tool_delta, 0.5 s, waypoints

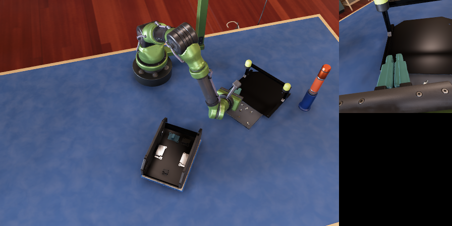R 274 1057 845, 49 44 75, 84 0 -54, 6. Camera 1086, 0 82 57, 100 0 0

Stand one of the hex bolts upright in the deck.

R499498501501500500498
